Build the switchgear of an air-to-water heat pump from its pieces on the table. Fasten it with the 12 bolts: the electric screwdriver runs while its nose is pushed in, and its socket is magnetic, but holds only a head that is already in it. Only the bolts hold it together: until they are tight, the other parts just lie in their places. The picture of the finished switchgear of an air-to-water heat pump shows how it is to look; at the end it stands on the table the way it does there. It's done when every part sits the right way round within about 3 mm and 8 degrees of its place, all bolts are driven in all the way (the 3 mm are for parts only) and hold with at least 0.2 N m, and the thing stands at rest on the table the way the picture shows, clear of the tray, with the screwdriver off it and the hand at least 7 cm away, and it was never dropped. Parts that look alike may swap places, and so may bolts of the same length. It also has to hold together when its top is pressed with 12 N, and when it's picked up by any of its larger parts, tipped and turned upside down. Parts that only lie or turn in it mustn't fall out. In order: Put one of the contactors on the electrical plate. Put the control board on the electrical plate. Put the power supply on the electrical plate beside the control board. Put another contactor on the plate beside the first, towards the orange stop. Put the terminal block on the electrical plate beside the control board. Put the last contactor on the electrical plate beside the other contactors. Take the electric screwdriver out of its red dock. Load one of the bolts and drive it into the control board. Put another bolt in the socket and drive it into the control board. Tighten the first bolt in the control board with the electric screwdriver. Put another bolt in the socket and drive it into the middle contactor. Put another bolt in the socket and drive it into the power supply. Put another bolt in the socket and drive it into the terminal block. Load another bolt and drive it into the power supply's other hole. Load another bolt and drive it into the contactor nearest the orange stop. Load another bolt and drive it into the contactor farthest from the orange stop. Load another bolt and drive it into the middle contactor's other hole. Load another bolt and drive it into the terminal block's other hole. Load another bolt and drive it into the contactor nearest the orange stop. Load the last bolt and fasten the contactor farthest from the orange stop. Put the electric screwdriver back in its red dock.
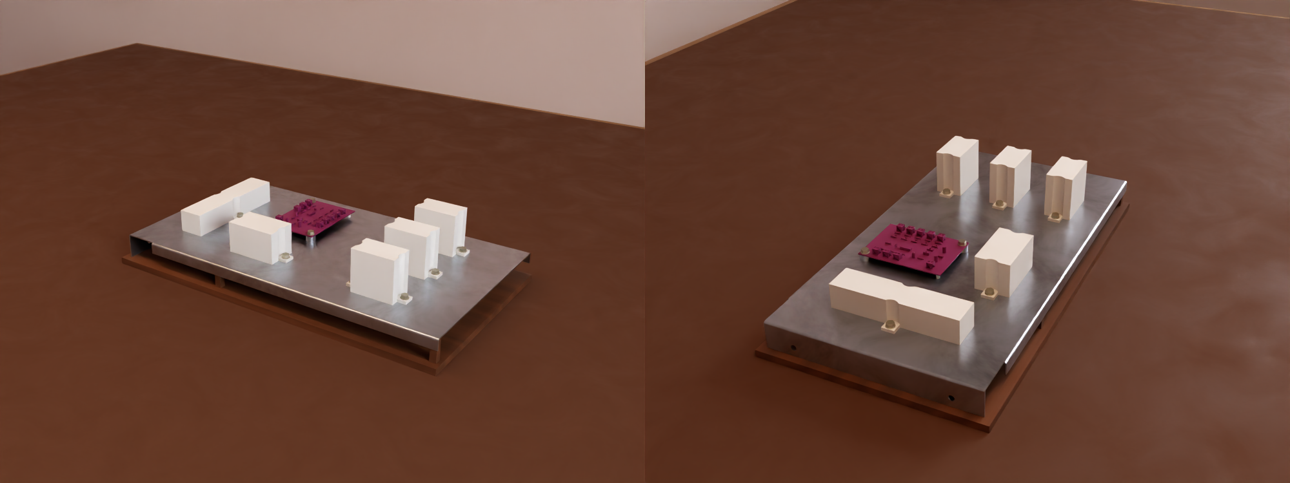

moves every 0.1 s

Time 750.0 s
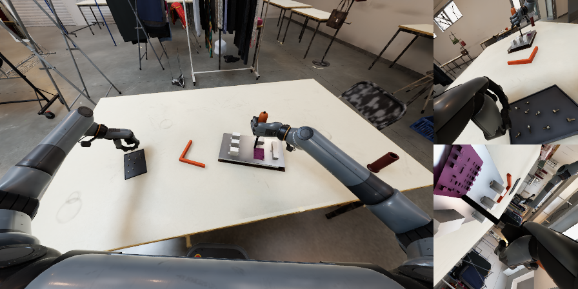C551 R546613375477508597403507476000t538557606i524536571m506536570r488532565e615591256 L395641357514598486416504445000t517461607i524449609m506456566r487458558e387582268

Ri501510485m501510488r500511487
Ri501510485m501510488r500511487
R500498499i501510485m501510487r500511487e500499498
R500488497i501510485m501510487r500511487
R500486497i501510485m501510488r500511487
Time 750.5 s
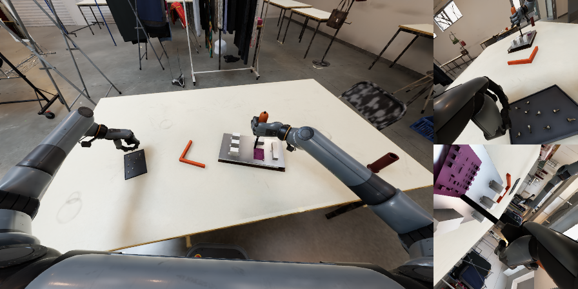C551 R546611374477508597403507476000t538557606i524536571m506535570r488532565e616590255 L395642357514598486417504445000t517461607i524449609m506456566r487458558e387582268

Ri501510485m501510488r500511487
Ri501510485m501510488r500511487
R500499499i501510485m501510488r500511487
Ri501510485m501510488r500511487
Ri501510485m501510488r500511487
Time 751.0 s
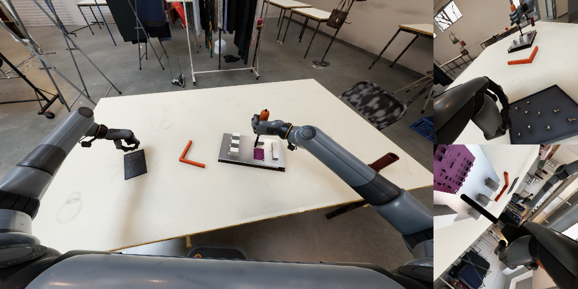C551 R546609374477507597403507476000t538557606i524536571m506535570r488532565e616589255 L395642357514598486416504445000t517461607i524449609m506456566r487458558e387582268

Ri501510485m501510488r500511487
Ri501510485m501510488r500511487
Ri501510485m501510488r500511487
Ri501510485m501510488r500511487
Ri501510485m501510488r500511487
Ri501510485m501510488r500511487
Ri501510485m501510488r500511487
Ri501510485m501510488r500511487
Ri501510485m501510488r500511487
Ri501510485m501510488r500511487
Ri501510485m501510488r500511487
Ri501510485m501510488r500511487
Ri501510485m501510488r500511487
Ri501510485m501510488r500511487
Ri501510485m501510488r500511487
Ri501510485m501510488r500511487 Lt502497499
Ri501510485m501510488r500511487
Ri501510485m501510488r500511487
Ri501510485m501510488r500511487
Ri501510485m501510488r500511487
Ri501510485m501510488r500511487
Ri501510485m501510488r500511487
Ri501510485m501510488r500511487
Ri501510485m501510488r500511487
Ri501510485m501510488r500511487
Ri501510485m501510488r500511487
Ri501510485m501510488r500511487
Ri501510485m501510488r500511487
Ri501510485m501510488r500511487
Ri501510485m501510488r500511487
Ri501510485m501510488r500511487
Ri501510485m501510488r500511487
Ri501510485m501510489r500511487
Ri501510485m501510489r500511487
Ri501510485m501510488r500511487
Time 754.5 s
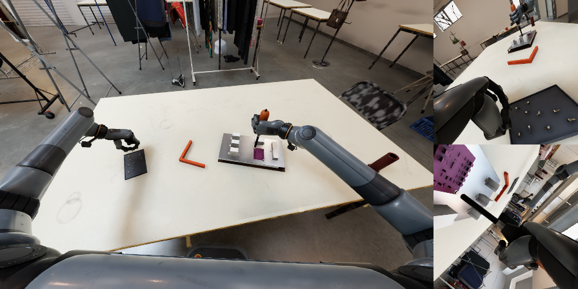C551 R546609374477507597403507476000t538557606i524536571m506536570r488532565e616589255 L395642357514598486416504445000t518461607i524449609m506456566r487458558e387582268

Ri501510485m501510488r500511487
Ri501510485m501510488r500511487
Ri501510485m501510488r500511487
Ri501510485m501510488r500511487
Ri501510485m501510488r500511487
Ri501510485m501510488r500511487
Ri501510485m501510488r500511487
Ri501510485m501510488r500511487
Ri501510485m501510488r500511487
Ri501510485m501510488r500511487
Ri501510485m501510488r500511487
Ri501510485m501510488r500511487
Ri501510485m501510488r500511487
Ri501510485m501510488r500511487
Ri501510485m501510488r500511487
Ri501510485m501510488r500511487
Ri501510485m501510488r500511487
Ri501510485m501510488r500511487
Ri501510485m501510488r500511487
Ri501510485m501510488r500511487 L500497500
Ri501510485m501510488r500511487 L500493500
Ri501510485m501510488r500511487 L501486500
Ri501510485m501510488r500511487 L501477500
Ri501510485m501510488r500511487 L506473501499496496500
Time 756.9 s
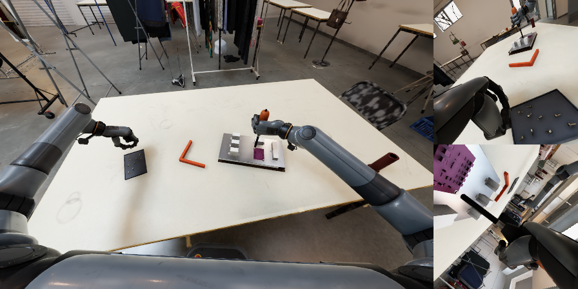C551 R546609374477507597403507476000t538557606i524536571m506536570r488532565e616589255 L395636357514598486416504445000t518461607i524449609m506456566r487458558e386580267

Ri501510485m501510488r500511487 L515475500496489489500
Ri501510485m501510488r500511487 L525483498494482482500
Ri501510485m501510488r500511487 L533493496492477477500
Ri501510485m501510488r500511487 L537501494491474474500e497516468
Ri501510485m501510488r500511487 L539503493491473473500
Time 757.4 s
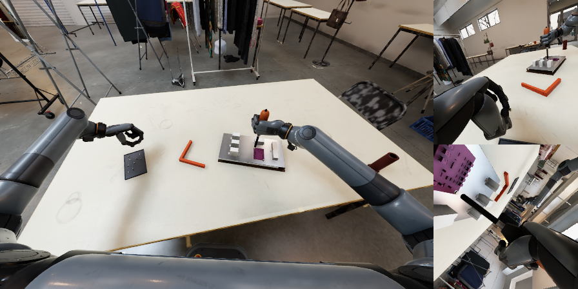C551 R546609374477507597403507476000t538557606i524536571m506536570r488532565e616589255 L411629355550585486444519419000t518461607i524450609m506456565r487458558e384584257

R500499500i501510485m501510488r500511487 L540502493491473473500
Ri501510485m501510488r500511487 L540502493491472473500
Ri501510485m501510488r500511487 L538501493492472473500
Ri501510485m501510488r500511487 L538501492492473473500e502506467
Ri501510485m501510488r500511487 L539502492491473474500
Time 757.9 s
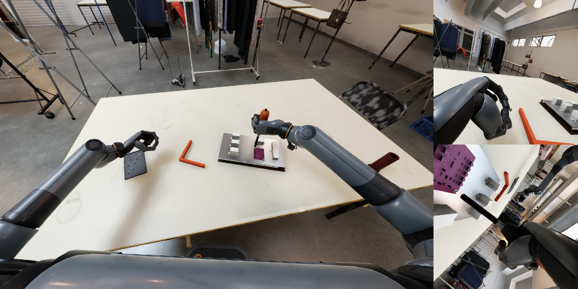C551 R546609374477507597403507476000t538557606i524536571m506536570r488532565e616589255 L436629352586549511502518402000t518461607i524450609m506456565r487458558e385591238

Ri501510485m501510488r500511487 L540502493492474475500
R500498500i501510485m501510488r500511487 L541501493493475474500t501498499e484469517
R500493500i501510485m501510488r500511487e504492502 L539502493492474474500e492481525
R500486500i501510485m501510488r500511487 L538504493490473475500
R500476500i501510485m501510488r500511487e509481505 L541504491490473475500
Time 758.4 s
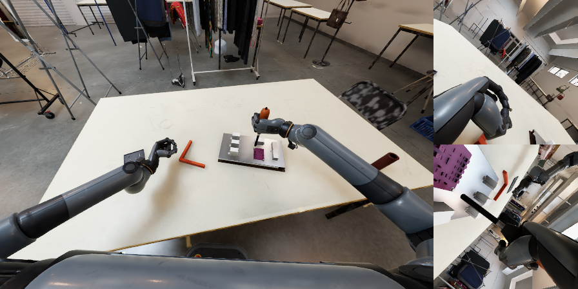C551 R546606374477507597403507476000t538557606i524536571m506536570r488532565e617587256 L460627350586511550551489415000t518461607i524450608m506456565r487458558e381584243

R494471497499497500500i501510485m501510488r500511487e508481506 L542503491491473474500
R477477491499491500500i501510485m501510488r500511487e501493509 L542501493491474475500e547561493
R461485487500485500500i501510485m501510488r500511487e493506513 L540500494491475476500
R455491486500483500500i501510485m501510488r500511487 L534499496493479480500
R453492486499482500500i501510485m501510488r500511487e485511520 L527499497495483484500t500497500
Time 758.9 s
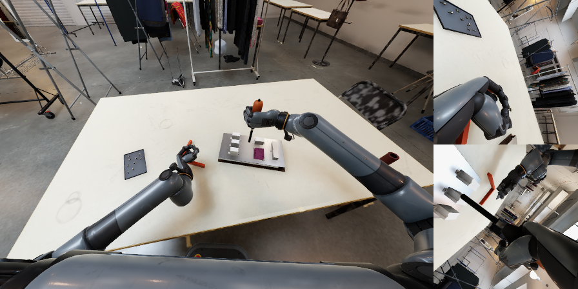C551 R532596369459506591409507459000t538557606i524536571m506536570r488532565e616585262 L481625349554489583569450448000t518461607i524450608m506456565r487458558e405612241

R452492486499481500500i501510485m501510488r500511487 L519500497496488489500
R453491487499481500500i501510485m501510488r500511487e481507526 L511500497497493493500
R454490489499482500500i501510485m501510488r500511487 L505500498499497496500
R454489490500482500500i501510485m501510488r500511487e477502530
R454491489500482500500i501510485m501510488r500511487
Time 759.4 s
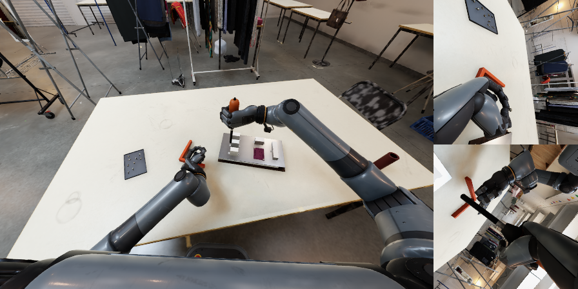C551 R506591363431506572428506431000t538557606i524536571m506536570r488532565e605589275 L487625348541487590568439460000t518460607i524450609m506456565r487458558e416618240

R455491488499482499500i501510485m501510488r500511487
R453492487499481499500i501510485m501510488r500511487e470497530 Lt501498499
R453492487499482499500i501510485m501510488r500511487
R454493488499483499500i501510485m501510488r500511487
R459495489500484500500i501510485m501510488r500511487e466493524
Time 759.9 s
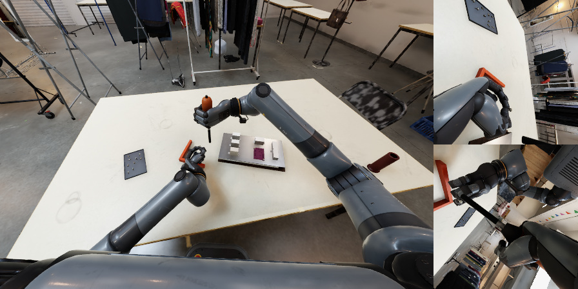C551 R481587357411507545455506411000t538557606i524536571m506536570r488532565e587589291 L487625348542487590568439460000t518460607i524450608m506456565r487458558e416618240

R469499492500487500500i501510485m501510488r500511487 L500499500
R480505496499492499500i501510485m501510488r500511487
R492509498i501510485m501510488r500511487
R499509499500499499500i501510485m501510488r500511487
R502506499i501510485m501510488r500511487
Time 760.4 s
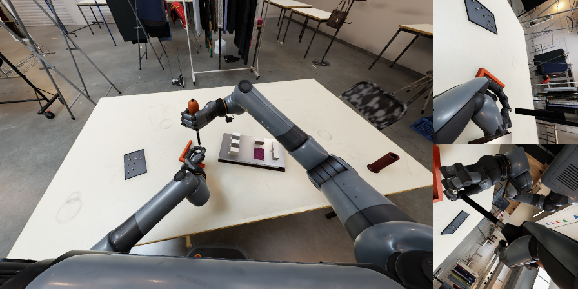C551 R471590354406506533467506406000t538557606i524536571m506536570r488532565e578588295 L487625349542487590568439459000t518460607i524450608m506456565r487458558e416618240

Ri501510485m501510488r500511487
Ri501510485m501510488r500511487
Ri501510485m501510488r500511487
Ri501510485m501510488r500511487
Ri501510485m501510488r500511487
Ri501510485m501510488r500511488
Ri501510485m501510488r500511488
Ri501510485m501510488r500511487
Ri501510485m501510488r500511487
Ri501510485m501510488r500511487
Ri501510485m501510488r500511488
Ri501510485m501510488r500511488
Ri501510485m501510488r500511487
Ri501510485m501510488r500511487
Ri501510485m501510488r500511487
Ri501510485m501510488r500511488
Ri501510485m501510488r500511488
Ri501510485m501510488r500511488
Ri501510485m501510488r500511487
Ri501510485m501510488r500511487
Ri501510485m501510488r500511487
Ri501510485m501510488r500511488
Ri501510485m501510488r500511488
Ri501510485m501510488r500511487
Ri501510485m501510488r500511487
Ri501510485m501510488r500511487
Ri501510486m501510488r500511488
Ri501510486m501510488r500511488
Ri501510485m501510488r500511488
Ri501510485m501510488r500511487
Ri501510485m501510488r500511487 L501498499502500500500
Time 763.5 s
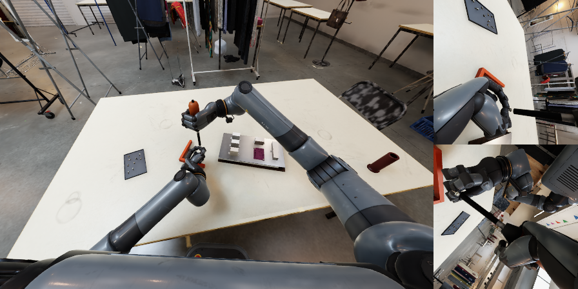C551 R471591354406507533467506406000t538557606i524536571m506536570r488532565e578588295 L487625349542487590568439459000t518460607i524450608m506456565r487458558e416618240

Ri501510485m501510488r500511487 L501496499503500499500
Ri501510485m501510488r500511487 L502496499503500498500
Ri501510485m501510488r500511488 L502496500503500498500
Ri501510485m501510488r500511488 L501497500i500503498
Ri501510485m501510488r500511487 L501497499501500499500
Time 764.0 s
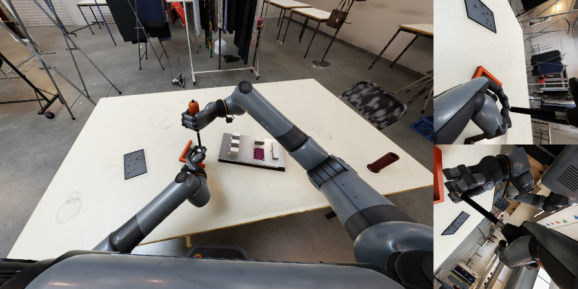C551 R471591354406507533467506406000t538557606i524536571m506536570r488532565e578588295 L487623348541482589567440456000t518460607i524450608m506456565r487458558e417618240

Ri501510485m501510488r500511487 L499497498
Ri501510485m501510488r500511487 L498497498
Ri501510485m501510488r500511488 L497498500
Ri501510485m501510488r500511488 L498499501t501498499
Ri501510485m501510488r500511487 L499500502
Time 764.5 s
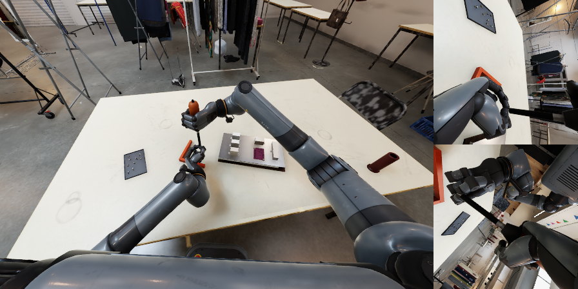C551 R471591354406507533467506406000t538557606i524536571m506536570r488532565e578588295 L487622348541481589566440456000t517460607i524450609m506456565r487458558e416618239

Ri501510485m501510488r500511487 L500500502
Ri501510485m501510488r500511488 L502499501
Ri501510485m501510488r500511488 L503499500
Ri501510486m501510488r500511488 L502499498
Ri501510486m501510488r500511487 L502499497500501500500
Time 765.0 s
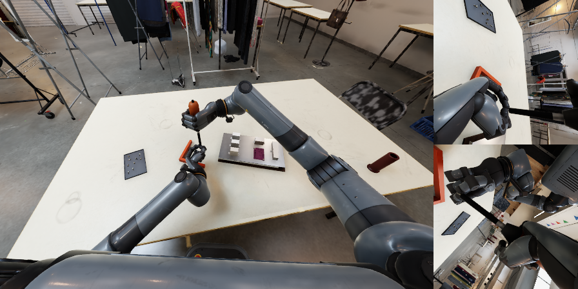C551 R471591354406507533468506406000t538557606i524536571m506536570r488532565e578588295 L487622348541481589567440456000t517460607i524450608m506456565r487458558e417618240

Ri501510486m501510488r500511487 L500500498500504500500
R499499499500499500500i501510486m501510488r500511487 L498500500500508500500
R498499497500491500500i501510486m501510488r500511487 L497500501499512501500
R497499493500481500500i501510485m501510488r500511487 L497500501498515501500
R497499490500475500500i501510485m501510488r500511487 L496500501498519502500
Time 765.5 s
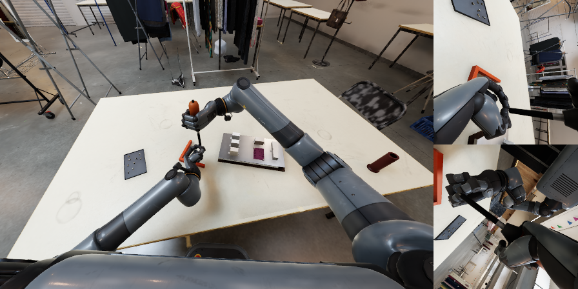C551 R470591353402507519481506402000t538557606i524536571m506536570r488532565e573586298 L487622348556482581559439446000t517460607i524450609m506456565r487458558e407613241

R498499489500476500500i501510485m501510488r500511487 L497499500498522502500
R499498493i501510486m501510488r500511487e485487509 L498499500498512501500
R500498499500501499500i501510486m501510488r500511487 L500499499499499501500
R502498504500512499500i501510485m501510488r500511487 L503499498500488501500
R503498507500518499500i501510485m501510488r500511487 L504498499500482501500
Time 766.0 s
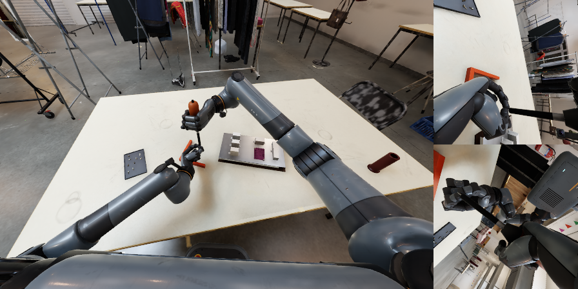C551 R470590351400507507494506400000t538557606i524536571m506536570r488532565e569583301 L487622347565486575554439442000t517460607i524450609m506456565r487458558e400608244

R503499509500521499500i501510485m501510488r500511487 L504499499500478500500
R502500509500523500500i501510486m501510488r500511487e528511484 L503500499500477500500
R503500509500524500500i501510486m501510488r500511487 L503500499500476500500
R504499508500524500500i501510486m501510488r500511487 L504499499500475500500
R505500508500524500500i501510486m501510488r500511487 L504499499500475500500
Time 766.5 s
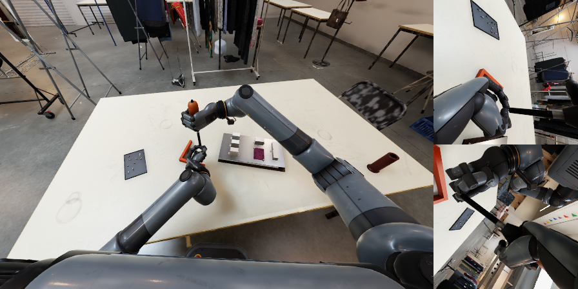C551 R472591356412508547454506412000t538557606i524537571m506536570r488532565e583589293 L487622349529486595573439469000t517460607i524450608m506456565r487458558e424621241

R506500508500524500500i501510486m501510488r500511487e526496489 L503499500500476500500e544509514
R503500504500513500500i501510486m501510488r500511487
R499499499500499501500i501509486m501510488r500511488 L500499499501500500500
R496500495500487500500i501510486m501510488r500511488 L498499499500512499500e474495497
R494501492500480500500i501510486m501510488r500511488 L497500500500520499500
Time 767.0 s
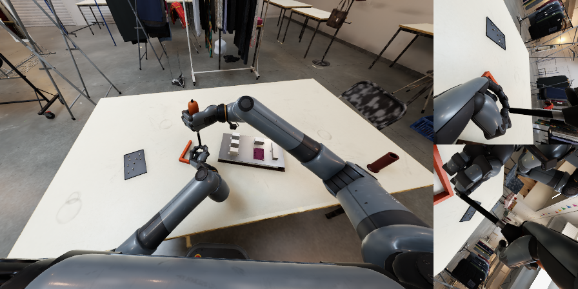C551 R473591357418508557443507418000t538557606i524537571m506536570r488532565e587589291 L487622349516486598576439479000t517460607i524450609m506456565r487458558e430622243

R495500491500477500500i501509486m501510488r500511488 L497499500500523500500
R496500491499476500500i501509486m501510488r500511488 L497500500500524500500
R498500491499477500500i501509486m501510488r500511488e475489517 L497499500500523500500
R498500491500479500500i501509486m501510488r500511488 L497499500500521500500
R498499493500486500500i501509486m501510488r500511488 L498499500501513500500
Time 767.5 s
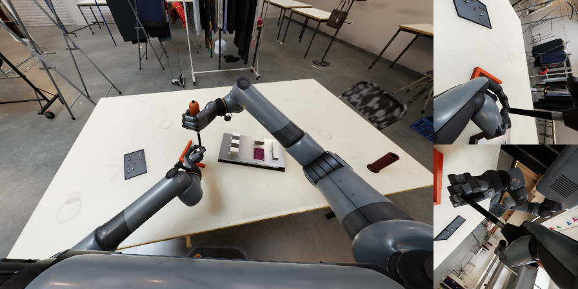C551 R471591352402506520481506402000t538557606i524537570m506536569r488532565e574586298 L487622347554486583561439450000t517460607i524450609m506456565r487458558e407613243

Ri501509486m501510488r500511488 L499499500501505500500
Ri501509486m501510488r500511488
Ri501509486m501510488r500511488
Ri500509486m501510488r500511488
Ri500509486m501510488r500511488
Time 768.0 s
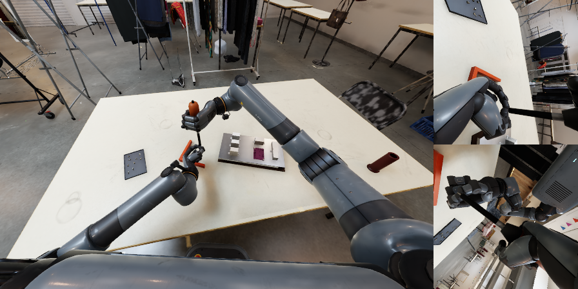C551 R470591352401506515486506401000t538557606i524537570m506536569r488532565e572585299 L487622347558485580559439447000t517460607i524450609m506456565r487458558e404611243

R500500500i500509486m501510488r500511488 Li500502499
Ri500509486m501510488r500511488 L500500500t502499499m500500501r500500501
Ri500509486m501510488r500511488 L501501500500497501500m500500502r500500502
Ri500509486m501510488r500511488 L501503500500493501500i500501499r500501502
Ri500509486m501510488r500511488 L502506499500490500500t501499500m500500502r500501502
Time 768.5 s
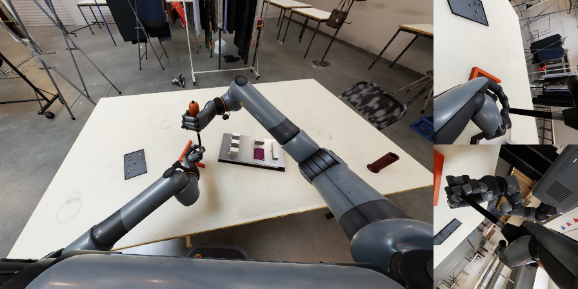C551 R470591352401506515486506401000t538557606i524537570m506536569r488532565e572585299 L487622348554486583562440449000t518461607i524450609m506456567r487458560e407613242

Ri500509486m501510488r500511488 L502508499499487500500i500501500m500500502r500501502
Ri500509486m501510488r500511487 L502508499500486500500m500500502r500500502
Ri500509486m501510488r500511488 L502506499500486500500t499500500m500500502
Ri500509486m501510489r500511488 L502504500500490499500t500499500r500500501
Ri500509486m501510489r500511488
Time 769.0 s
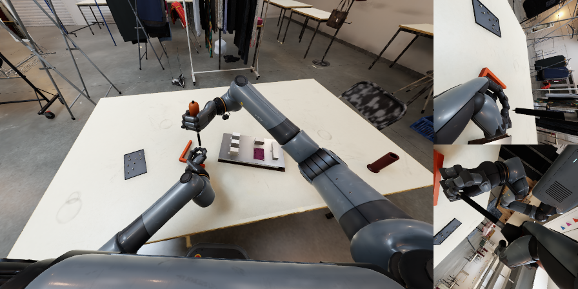C551 R470591352401506515486506401000t538557606i524537570m506536569r488532565e572585299 L487626348534486593571439465000t518461607i524451609m506456570r487459562e421620240

Ri500509486m501510489r500511488
Ri500509486m501510489r500511487
Ri500509485m501510489r500511487 Lt500499499
Ri500509485m501510488r500511488
Ri500509486m501510489r500511488
Ri500509486m501510489r500511488
Ri500509486m501510489r500511488
Ri500509486m501510489r500511488
Ri500509486m501510489r500511488
Ri500509486m501510489r500511488
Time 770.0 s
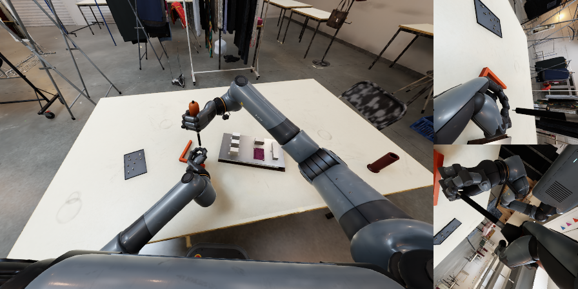C551 R470591352401506515486506401000t538557606i524537570m506536570r488532565e572585299 L487626349534486593571439465000t518460607i524451609m506456570r487459562e421620240

Ri500509486m501510489r500511488
Ri500509486m501510489r500511488
Ri500509486m501510489r500511488
Ri500509486m501510489r500511488
Ri500509486m501510489r500511488
Ri500509486m501510489r500511488
Ri500509486m501510489r500511488
Ri500509486m501510489r500511488
Ri500509486m501510489r500511488
Ri500509486m501510489r500511488
Ri500509486m501510489r500511488
Ri500509486m501510489r500511488
Ri500509486m501510489r500511488
Ri500509486m501510489r500511488
Ri500509486m501510489r500511488
Ri500509486m501510489r500511488
Ri500509486m501510489r500511488
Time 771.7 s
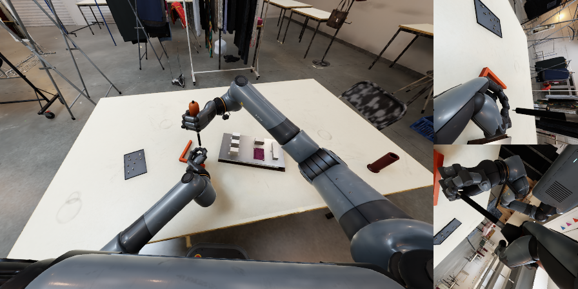C551 R470591352401506515486506401000t538557606i524537570m506536570r488532565e572585299 L487626349534486593571439465000t518460607i524451609m506456570r487459562e421620240

Ri500510486m501510489r500511488
Ri500510486m501510489r500511488
Ri500509486m501510489r500511488
Ri500509486m501510489r500511488
Ri500510486m501510489r500511488
Ri500510486m501510489r500511488
Ri500510486m501510488r500511488
Ri500510486m501510488r500511488
Ri500510486m501510489r500511488
Ri500510486m501510489r500511488
Ri500510486m501510489r500511488
Ri500510486m501510489r500511488
Ri500510486m501510489r500511488
Ri500510486m501510489r500511488
Ri500510486m501510489r500511488
Ri500510486m501510489r500511488
Ri500510486m501510489r500511488
Ri500510486m501510489r500511488
